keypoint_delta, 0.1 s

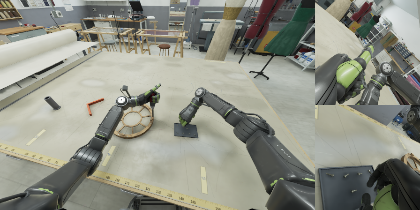R 183 578 389, -5 100 -5, -75 -7 -66, 5, tips 17 33 107, 18 62 108, 7 44 74, -10 40 66, -21 39 59. L 29 391 435, 92 4 -38, -38 5 -92, 0, tips 65 -95 79, 23 -33 65, 5 -31 66, -11 -31 66, -29 -45 76. Base. Head 0 45. Camera 1365, 0 71 70, 100 0 0

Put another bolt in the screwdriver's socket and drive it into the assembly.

R500500500503500503497500497t500500500i500500500m500500500r500500500l500500499 L500507501499498499499498499t499499500i500497496m500496493r500497494l500500498 B500500500
